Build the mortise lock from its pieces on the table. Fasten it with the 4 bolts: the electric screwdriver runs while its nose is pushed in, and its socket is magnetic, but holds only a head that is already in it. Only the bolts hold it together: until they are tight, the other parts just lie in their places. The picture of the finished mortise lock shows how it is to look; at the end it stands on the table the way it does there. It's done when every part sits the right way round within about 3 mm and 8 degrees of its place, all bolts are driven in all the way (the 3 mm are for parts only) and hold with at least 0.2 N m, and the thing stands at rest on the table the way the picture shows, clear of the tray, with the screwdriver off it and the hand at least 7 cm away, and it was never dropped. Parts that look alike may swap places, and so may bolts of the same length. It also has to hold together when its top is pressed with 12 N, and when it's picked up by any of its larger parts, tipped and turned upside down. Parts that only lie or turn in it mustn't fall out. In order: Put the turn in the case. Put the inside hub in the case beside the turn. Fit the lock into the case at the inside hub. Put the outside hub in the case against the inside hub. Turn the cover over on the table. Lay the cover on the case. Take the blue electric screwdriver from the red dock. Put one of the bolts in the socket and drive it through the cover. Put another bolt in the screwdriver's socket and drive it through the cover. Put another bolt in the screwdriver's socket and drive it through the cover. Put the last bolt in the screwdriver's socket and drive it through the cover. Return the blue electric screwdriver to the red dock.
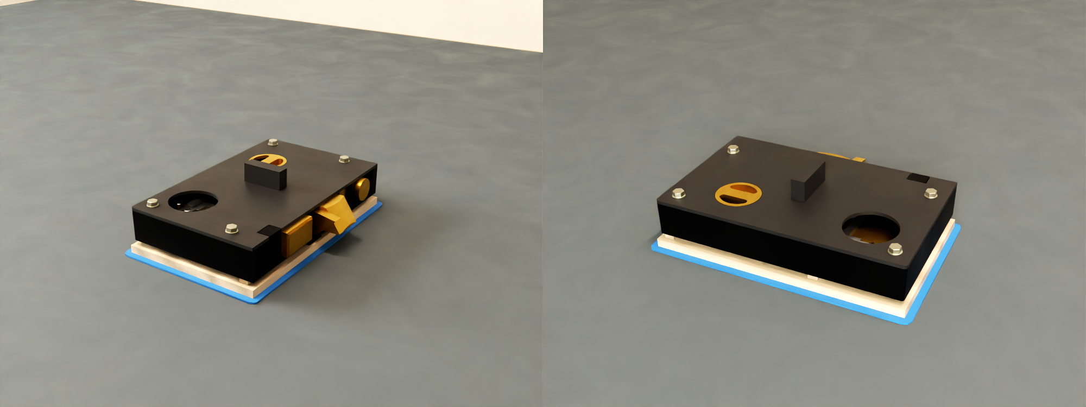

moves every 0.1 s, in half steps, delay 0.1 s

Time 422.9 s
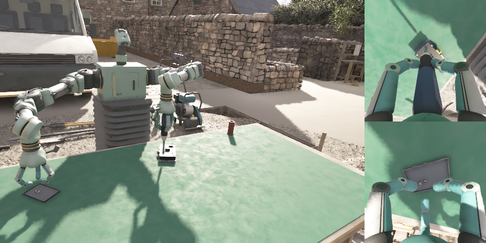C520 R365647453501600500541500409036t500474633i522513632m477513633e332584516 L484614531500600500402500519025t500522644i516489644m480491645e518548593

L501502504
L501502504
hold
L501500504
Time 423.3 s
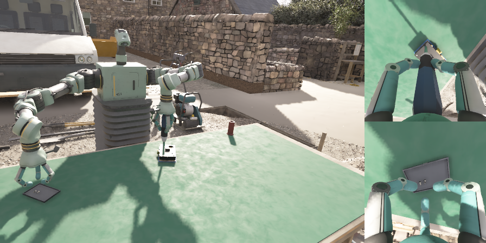C520 R365647453501600500541500409036t500474633i522513632m477513633e332584516 L485615532500600500402500519025t500522644i516489644m480491645e519549593

hold
hold
Lm530522477
L500496502
hold
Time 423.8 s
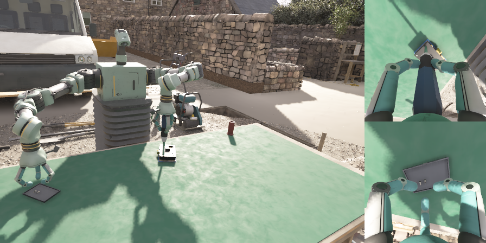C520 R365647453501600500541500409036t500474633i522513632m477513633e332584516 L485615531500600500402500519025t500522644i516489644m480491645e519549593

hold
hold
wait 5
L499500504
L499506504
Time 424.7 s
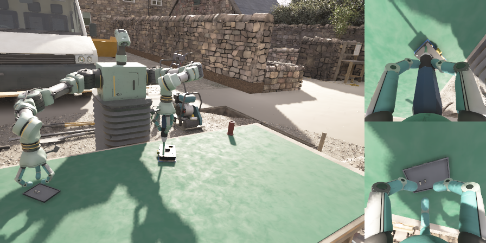C520 R365647453501600500541500409036t500474633i522513632m477513633e333584516 L485615531500600500402500519025t500522644i516489644m480491645e519549593

L499512504
L501520504
L501524504
L501528504
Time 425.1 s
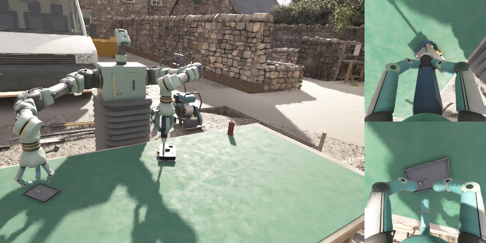C520 R365647453501600500541499409036t500474633i522513632m477513633e333584516 L484616531500600500402500519025t500521644i515489643m480491645e519550593

L503532504500500500500i474524477
L503532504t500473484i470520475m536518473
L503532504
L503532504
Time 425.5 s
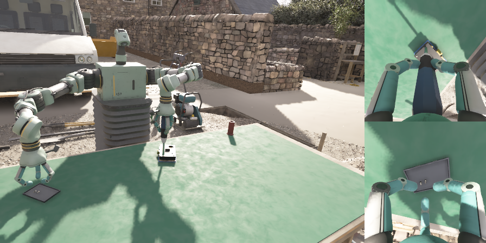C520 R365647454501600500541499409036t500474633i522513632m477513633e333584516 L484617531500600499402500518025t500521644i515488643m481490644e519550593

Lm535519473
hold
hold
hold
